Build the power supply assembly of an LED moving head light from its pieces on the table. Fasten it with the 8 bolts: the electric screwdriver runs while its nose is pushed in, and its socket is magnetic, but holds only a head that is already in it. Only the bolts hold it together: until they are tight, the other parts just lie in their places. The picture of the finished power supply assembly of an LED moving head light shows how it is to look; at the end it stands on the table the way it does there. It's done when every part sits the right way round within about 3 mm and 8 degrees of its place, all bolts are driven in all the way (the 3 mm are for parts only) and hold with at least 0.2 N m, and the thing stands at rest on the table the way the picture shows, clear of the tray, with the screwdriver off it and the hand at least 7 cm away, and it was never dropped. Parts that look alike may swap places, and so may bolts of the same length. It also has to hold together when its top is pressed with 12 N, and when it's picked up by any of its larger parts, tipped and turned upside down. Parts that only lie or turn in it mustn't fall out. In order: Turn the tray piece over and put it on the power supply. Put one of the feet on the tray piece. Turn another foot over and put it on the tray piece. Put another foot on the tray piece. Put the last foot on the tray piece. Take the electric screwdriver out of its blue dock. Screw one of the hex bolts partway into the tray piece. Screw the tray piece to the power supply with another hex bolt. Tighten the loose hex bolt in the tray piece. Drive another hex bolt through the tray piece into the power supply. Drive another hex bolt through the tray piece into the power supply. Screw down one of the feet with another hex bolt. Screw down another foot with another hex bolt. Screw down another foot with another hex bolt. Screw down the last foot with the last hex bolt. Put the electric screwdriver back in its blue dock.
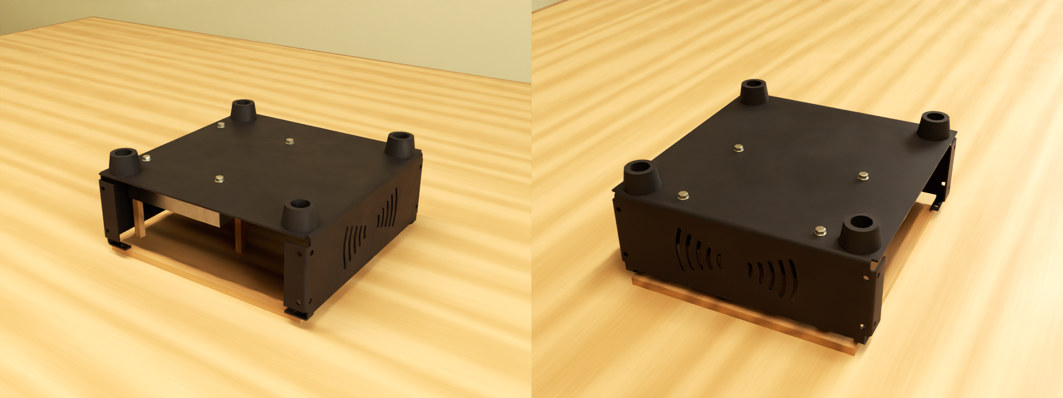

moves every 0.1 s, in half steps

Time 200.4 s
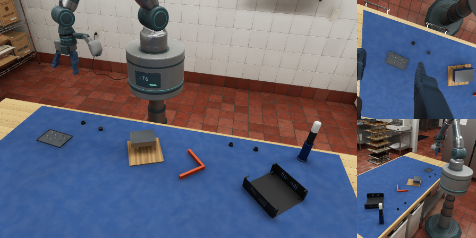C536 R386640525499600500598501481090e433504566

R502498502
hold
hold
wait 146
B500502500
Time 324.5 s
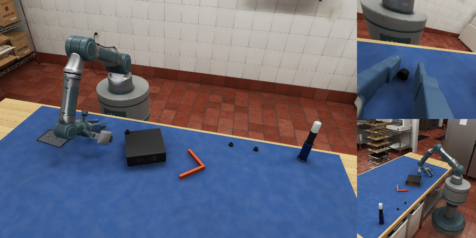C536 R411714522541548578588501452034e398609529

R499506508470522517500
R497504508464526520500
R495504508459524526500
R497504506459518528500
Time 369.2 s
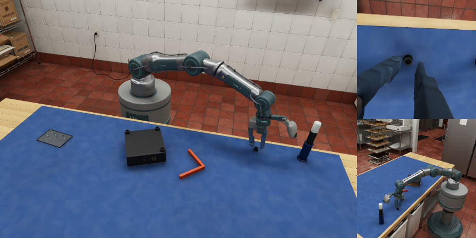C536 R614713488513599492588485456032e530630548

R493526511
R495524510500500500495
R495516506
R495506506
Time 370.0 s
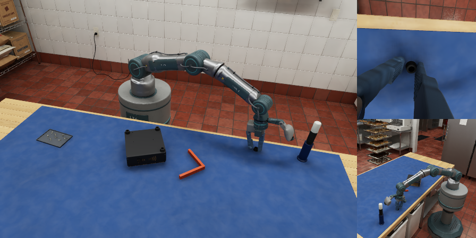C536 R613718490513599492588485456027e530629549

hold
hold
hold
R498498502500500500496
hold
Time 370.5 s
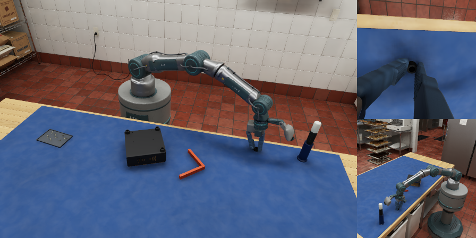C536 R613718490513599492589485456018e530630549

hold
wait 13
R492484501
R484464498500504500500
R467446493500510500500
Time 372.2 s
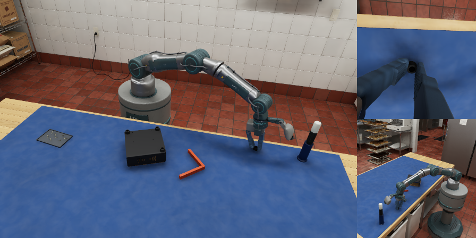C536 R612717490513599492588485456018e529627549

R439440486500518500500
R420434480500522500500
R414432479500524500500
R413434481502526502500
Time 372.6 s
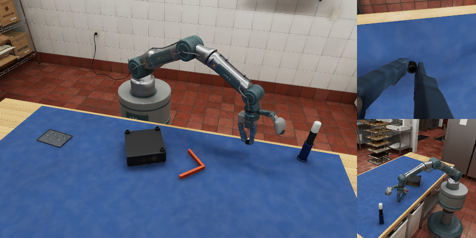C536 R599704486513599491581484444018e518610550

R413436483502526504500
R409442483500526504500
R406450478500528502500
R402460478500528500500
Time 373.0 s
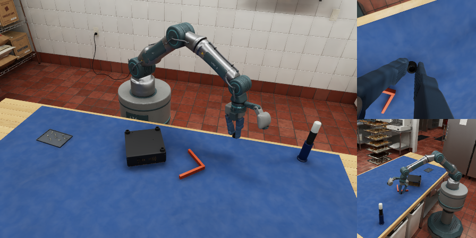C536 R577691481510599488567485427018e506596552

R398470478500530502500
R396480477500530502500
R394488477500530502500
R390494477500530502500
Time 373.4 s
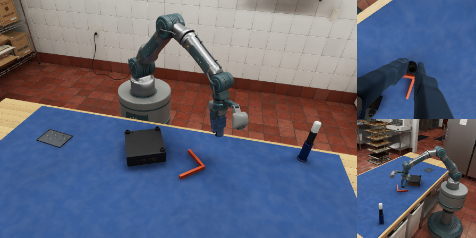C536 R558687477508599487552485416018e494587553

R390496475500530502500
R392498475500532502500
R394498475500532502500
R396496475500530502500
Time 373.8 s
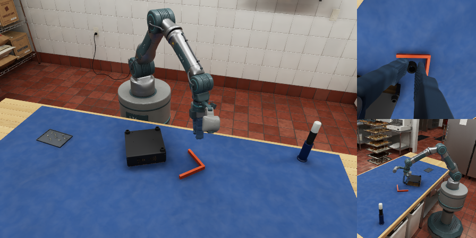C536 R532687471504599486528485405018e484582553

R394496473500530502500
R392496473500530502500
R392498477500530502500
R394502479500530502500
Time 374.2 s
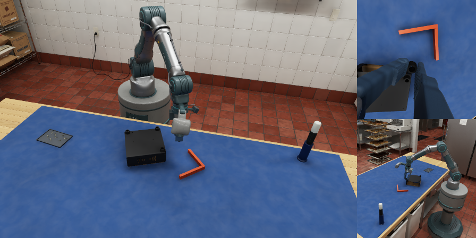C536 R509687465500599486506486401018e475580552

R394506479498530502500
R394512477498530500500
R396520477500530500500
R396524477500528502500
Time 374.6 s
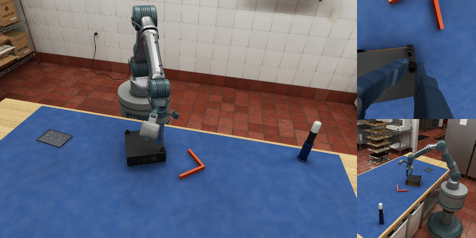C536 R487690460498599486484486402018e467580550

R396524477498528502500
R398522480498528502500
R403524480500528502500
R421524482500524502500
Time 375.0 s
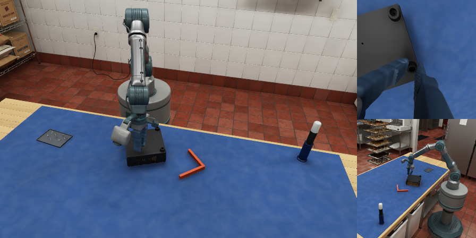C536 R465696456495599486464485408018e459582545

R441518486498516502500
R464508494498510502500
R484500500
R496498502
